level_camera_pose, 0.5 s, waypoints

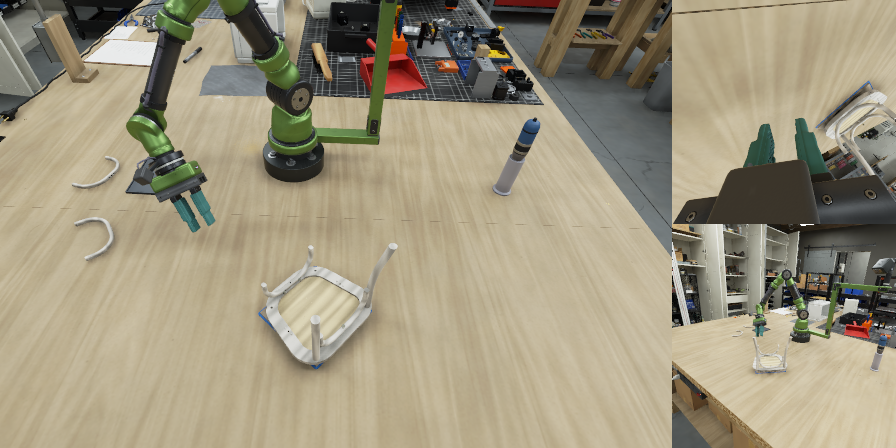R -269 586 536, 42 79 -45, 91 -36 21, 26. Camera 656, 3 73 68, 100 -3 0
R433646384542579455591464521026

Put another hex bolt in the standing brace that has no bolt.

R411647407532595492592467478026
